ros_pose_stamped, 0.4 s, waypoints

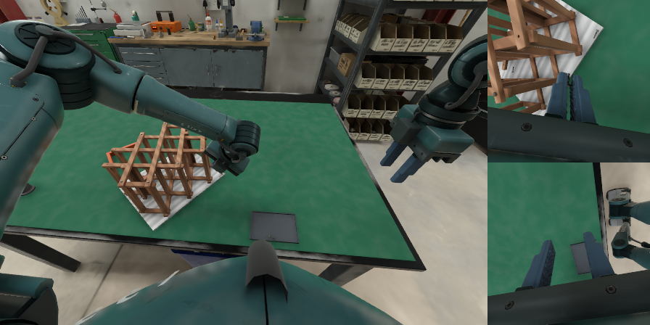R 399 -290 273, -1 0 -100, -100 0 1, 38. L 489 124 152, 36 45 -82, -22 -81 -55, 6. Base. Head 5 45. Camera 110 7 554, 71 6 -71, 9 -100 0
right_pose: {position: {x: 0.3993, y: -0.2900, z: 0.2725}, orientation: {x: 0.706, y: -0.708, z: -0.003, w: 0.000}}
right_gripper: {position: 0.0376}
left_pose: {position: {x: 0.4887, y: 0.1244, z: 0.1521}, orientation: {x: -0.940, y: 0.157, z: -0.148, w: 0.266}}
left_gripper: {position: 0.0060}
base: {forward: 0.0000, left: 0.0000, turn_left: 0.000}
head: {pan: 0.086, tilt: 0.784}

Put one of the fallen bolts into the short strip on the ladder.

right_pose: {position: {x: 0.3993, y: -0.2903, z: 0.2724}, orientation: {x: 0.706, y: -0.708, z: -0.004, w: 0.000}}
left_pose: {position: {x: 0.4962, y: 0.1314, z: 0.2000}, orientation: {x: -0.901, y: 0.336, z: -0.001, w: 0.275}}
left_gripper: {position: 0.0000}
base: {forward: 0.0000, left: 0.0002, turn_left: 0.000}
